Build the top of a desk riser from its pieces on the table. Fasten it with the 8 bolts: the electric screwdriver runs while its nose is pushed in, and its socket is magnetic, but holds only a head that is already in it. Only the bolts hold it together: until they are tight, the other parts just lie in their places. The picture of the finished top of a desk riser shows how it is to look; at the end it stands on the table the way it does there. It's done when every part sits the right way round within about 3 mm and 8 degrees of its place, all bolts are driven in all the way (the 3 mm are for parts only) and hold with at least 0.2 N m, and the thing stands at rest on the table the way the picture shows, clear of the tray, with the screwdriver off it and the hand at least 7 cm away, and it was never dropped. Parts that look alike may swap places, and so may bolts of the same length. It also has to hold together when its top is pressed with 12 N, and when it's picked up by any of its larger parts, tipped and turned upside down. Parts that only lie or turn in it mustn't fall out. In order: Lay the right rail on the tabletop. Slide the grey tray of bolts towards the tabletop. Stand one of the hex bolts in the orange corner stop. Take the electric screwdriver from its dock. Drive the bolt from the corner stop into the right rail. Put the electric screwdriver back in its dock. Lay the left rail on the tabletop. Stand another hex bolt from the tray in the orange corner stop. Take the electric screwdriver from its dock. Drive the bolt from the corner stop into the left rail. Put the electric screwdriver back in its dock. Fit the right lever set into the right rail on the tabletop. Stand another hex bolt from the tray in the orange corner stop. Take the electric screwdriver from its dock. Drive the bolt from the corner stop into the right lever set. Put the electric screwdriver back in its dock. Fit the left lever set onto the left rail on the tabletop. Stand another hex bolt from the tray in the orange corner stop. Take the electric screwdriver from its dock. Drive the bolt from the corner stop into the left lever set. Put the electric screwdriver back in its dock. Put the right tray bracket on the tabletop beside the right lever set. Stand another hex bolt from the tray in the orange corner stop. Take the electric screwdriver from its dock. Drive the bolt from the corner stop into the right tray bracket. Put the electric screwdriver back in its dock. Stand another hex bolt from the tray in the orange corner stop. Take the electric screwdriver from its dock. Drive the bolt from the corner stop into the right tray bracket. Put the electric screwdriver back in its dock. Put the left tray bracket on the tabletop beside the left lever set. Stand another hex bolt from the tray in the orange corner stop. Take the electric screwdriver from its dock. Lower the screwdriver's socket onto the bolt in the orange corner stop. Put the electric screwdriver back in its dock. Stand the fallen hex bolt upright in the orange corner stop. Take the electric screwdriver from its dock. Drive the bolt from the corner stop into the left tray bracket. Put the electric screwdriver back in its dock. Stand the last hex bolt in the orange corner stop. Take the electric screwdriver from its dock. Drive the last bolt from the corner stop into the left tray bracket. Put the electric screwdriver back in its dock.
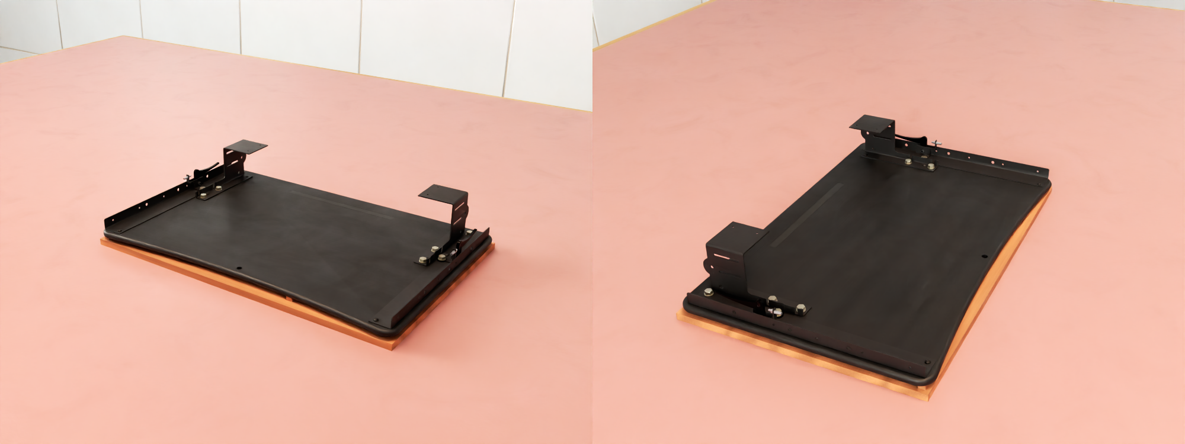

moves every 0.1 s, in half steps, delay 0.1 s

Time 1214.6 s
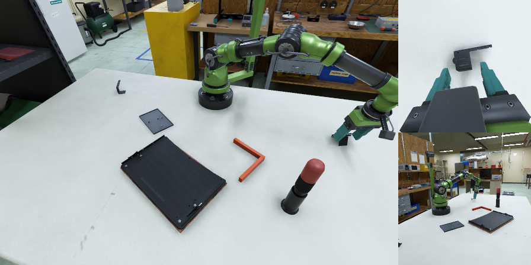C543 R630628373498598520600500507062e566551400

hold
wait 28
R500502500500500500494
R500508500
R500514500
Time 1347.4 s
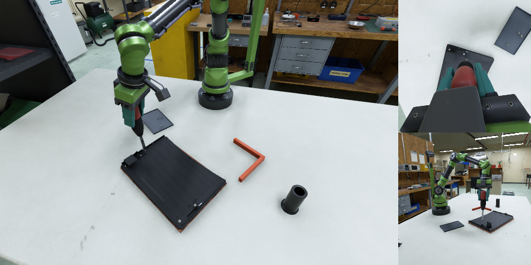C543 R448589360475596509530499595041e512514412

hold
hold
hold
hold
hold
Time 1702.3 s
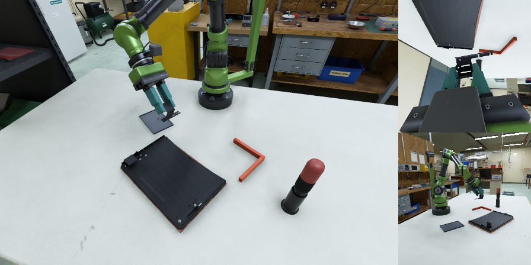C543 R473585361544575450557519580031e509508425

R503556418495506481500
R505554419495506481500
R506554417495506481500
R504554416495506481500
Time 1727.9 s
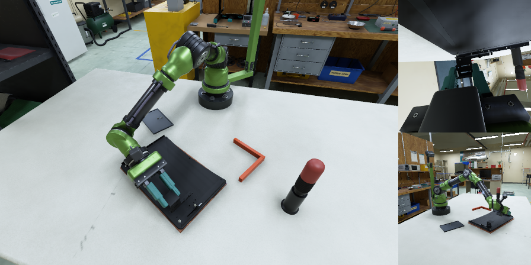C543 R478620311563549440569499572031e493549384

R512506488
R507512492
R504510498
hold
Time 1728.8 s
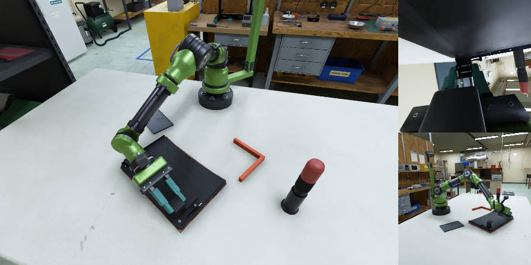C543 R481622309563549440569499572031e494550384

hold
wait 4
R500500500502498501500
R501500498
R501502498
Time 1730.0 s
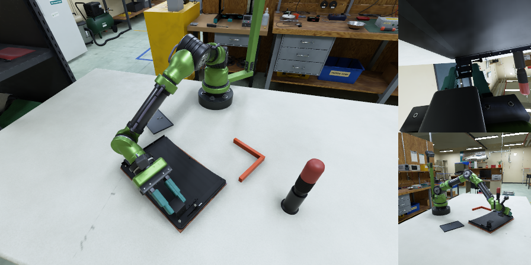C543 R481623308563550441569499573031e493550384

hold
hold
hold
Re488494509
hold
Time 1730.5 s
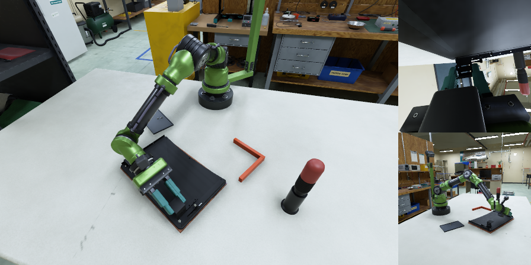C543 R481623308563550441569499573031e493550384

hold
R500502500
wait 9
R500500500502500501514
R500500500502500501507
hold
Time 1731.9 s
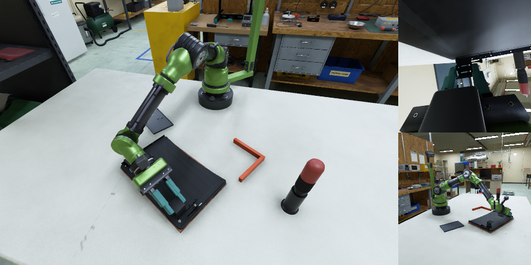C543 R481623308563550441569499573031e491549385

hold
R500498500
R496490502
R495482504
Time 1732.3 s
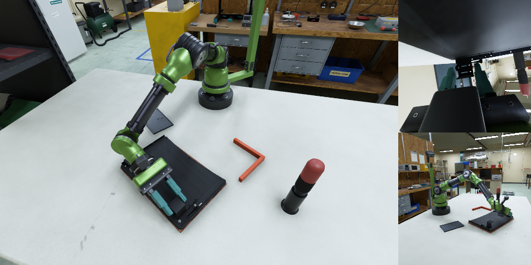C543 R481624309563550441569499573038e492549385

R495482504498500499500
R498488503
R498494503
hold
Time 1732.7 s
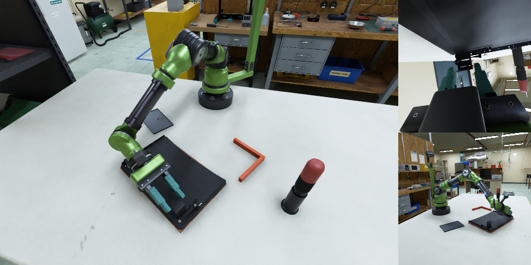C543 R480620309563550441569499573038e491547386

hold
hold
Re478492513
hold
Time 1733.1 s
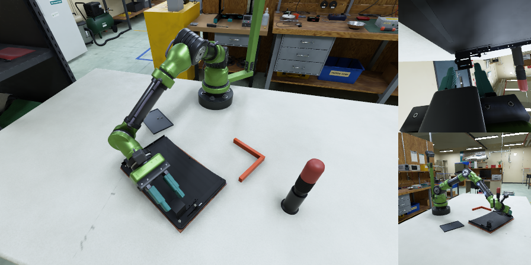C543 R480620310564550441569499573038e491547386

hold
hold
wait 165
R500498500
R500482500
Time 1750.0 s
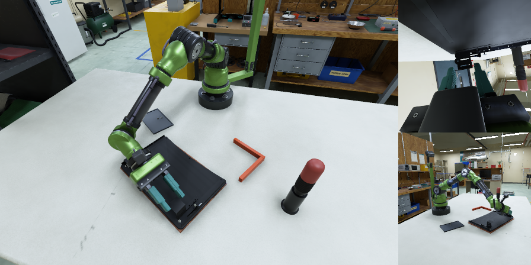C543 R479620310563550441569499573038e489546388

R500462504502500501503
R495456532502498508500
R487464564503498518496
R479480588506498525500
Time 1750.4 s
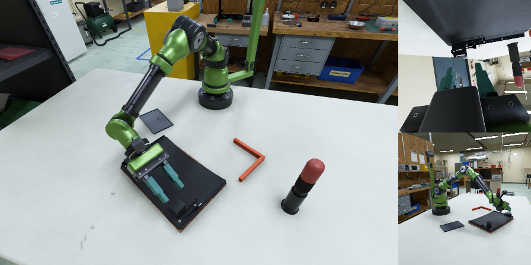C543 R479612315561553442568502573041e490540390

R477494599508498526491
R476500600508498526500
R476500600509496527500
R474502604510494525500
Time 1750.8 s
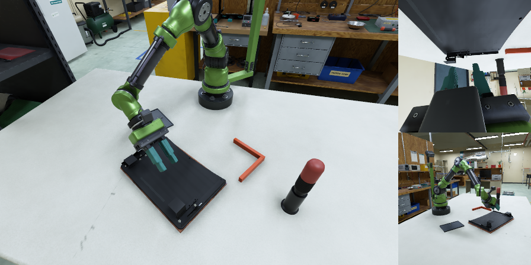C543 R474611336550567445567511574032e495526401

R475506607512494523496
R475512607513492522500
R476516605514492520497
R476516605515492518500
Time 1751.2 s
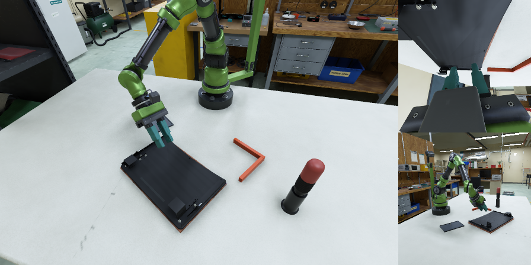C543 R468612359540579453561516578025e498517411

R476516605517490515500
R476518605518490513500
R477520603517490510500
R477524603516488508500
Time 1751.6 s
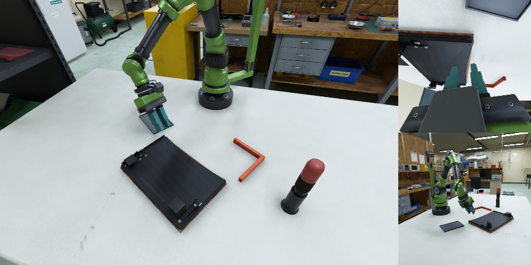C543 R463616381533587465554513583025e499513418

R477526603517488506503
R478526601516490505500e483508494
R479528597514490504500e484514481
R482528583515490502494e481520470
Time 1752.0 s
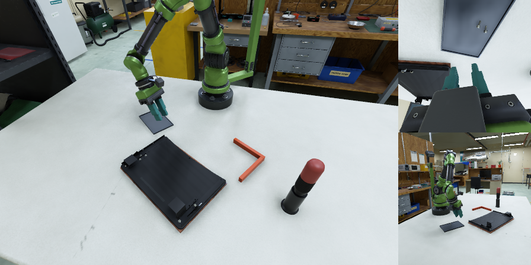C543 R458621404532592477546506588028e496513420

R485528568513492501500e479524469
R490530543e482526468
R496532518502498501500e486528466
R500522504502498501500
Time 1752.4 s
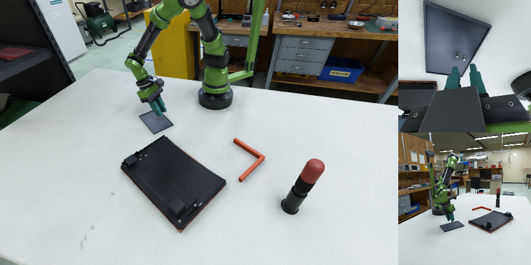C543 R456628416532594485542500591023e491518413

hold
hold
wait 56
R500500500500500500497
R500506500500496500500
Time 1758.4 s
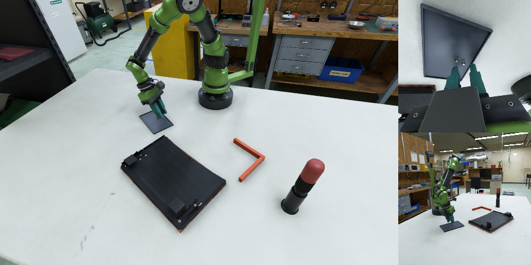C543 R456630416532594486541500591023e490520410

R501512498500492500500
R501512498500494500500
R500512500500496500497
R500510500
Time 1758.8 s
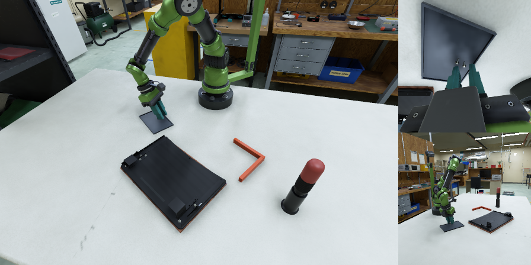C543 R456632416532594487538500593017e489521409

R500506500500500500497
hold
R502502501500500500497
hold
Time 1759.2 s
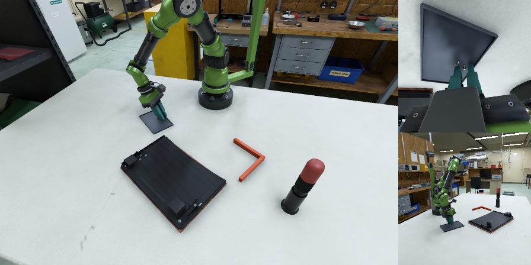C543 R456633416532594488537499593011e488522409

R500502500500500500497
hold
R500502500500500500497
hold
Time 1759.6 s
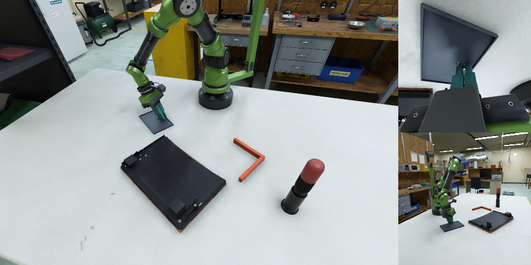C543 R456633416532594488537500593006e488522409

R502500501
R502494501500500500506
R500488500
R500484500
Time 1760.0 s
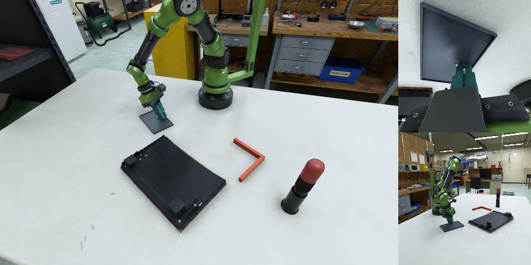C543 R456632416532594487537500593006e489522409

R500486500
R498492499
hold
R500500500
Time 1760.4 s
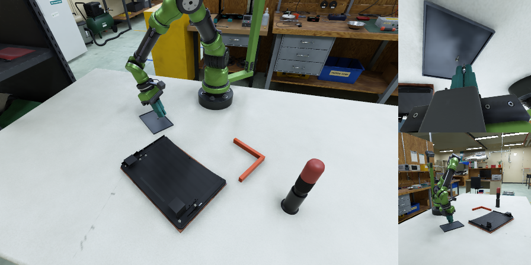C543 R456630416532594487537500593006e490520410

hold
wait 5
Re493486526
hold
R500498500
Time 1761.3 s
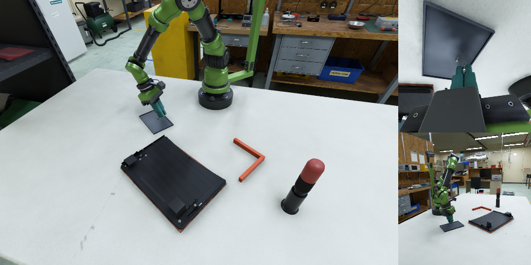C543 R456630416532594487537500593006e489519413

hold
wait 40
R496500491
R491500476
R488502469
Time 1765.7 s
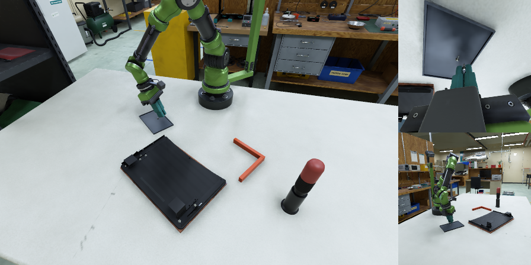C543 R455630415532594487537500593006e489518413

R488502469
R491504476
R495508485
R499514495
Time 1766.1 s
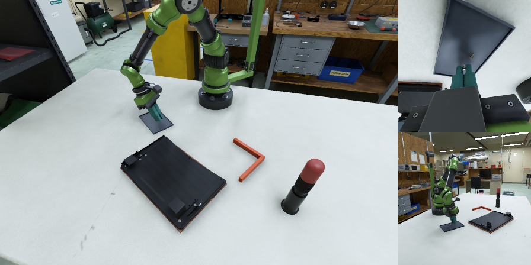C543 R453630409532594488537499593006e489521410

R498514499500500500514
R500510500500500500508
hold
hold
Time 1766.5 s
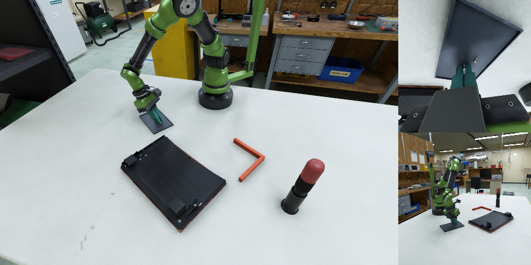C543 R453633408533594488537499593011e487522409

hold
R500492500501502503500
R500480500503506507504
R501482498508512514500
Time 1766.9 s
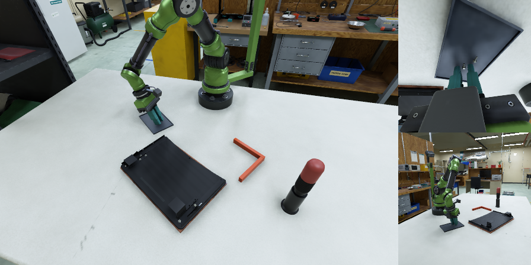C543 R453632408532594488537500593014e488522409

R502494497513516522507
R502502497515520525500
R502502497514522527509
R502500497513518524500
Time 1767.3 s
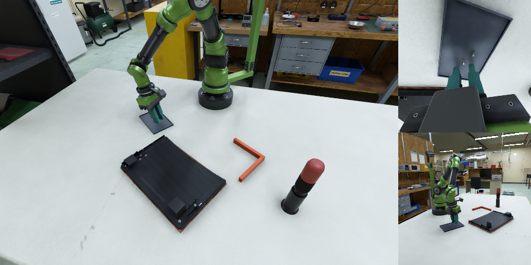C543 R453630408516598493548498588021e498518409

R499500497511516521500
R498502499506510513500
R500500500
R500500500502500501500
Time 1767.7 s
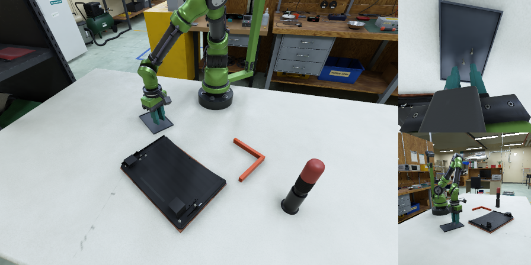C543 R453630407501600499558500581023e508517407

hold
R500500500e486488522
hold
hold
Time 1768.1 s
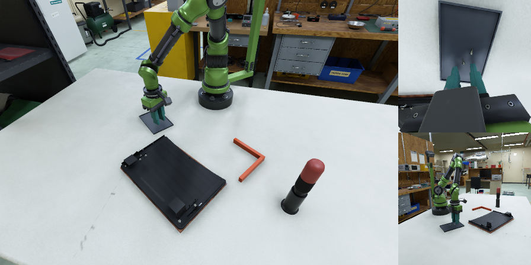C543 R453630407500600500558500581023e507516409

hold
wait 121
R500502500500498500497
R500508500500492500497
R502514501500490500500
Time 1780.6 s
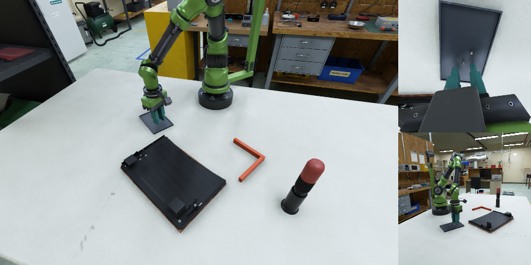C543 R453630407500600500558500582023e506516410

R502516501500492500500
R500512500500496500497
R500508500
R500506500500500500496
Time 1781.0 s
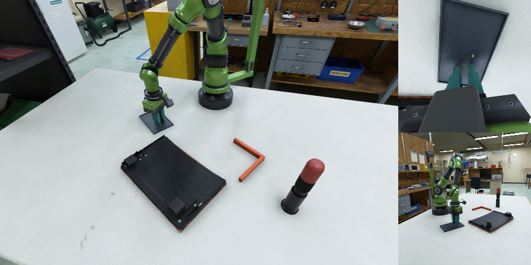C543 R454633407500600500553500585017e504517409

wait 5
R500502500500500500497
hold
hold
R500502500500500500508
hold
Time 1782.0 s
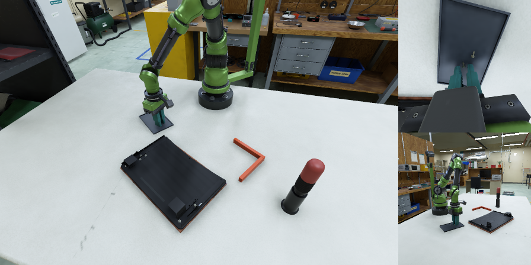C543 R454634407500600500553500585013e504517408

R500502500500500500497
hold
R500502500500500500497
R500502500500500500497
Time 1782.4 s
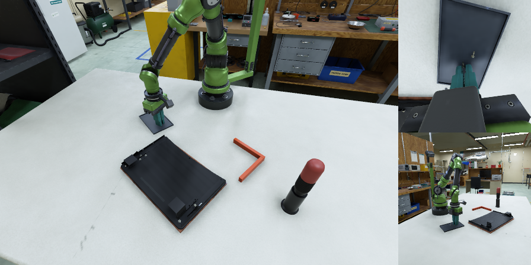C543 R454634407500600500553500585007e504517408

hold
R500500500
R500490500
R500480500
R500484500
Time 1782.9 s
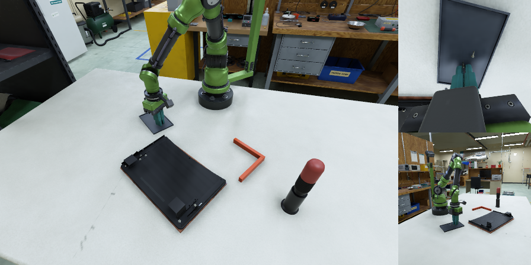C543 R454633408500600500553500585006e504517409

hold
hold
hold
Re495496509
hold
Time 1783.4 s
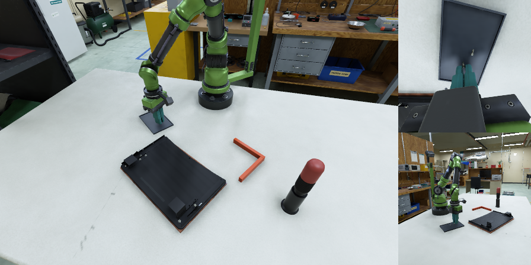C543 R454631408500600500553500585006e505516410

hold
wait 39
R501498498
R509484494498498496500
R521470485492494493500
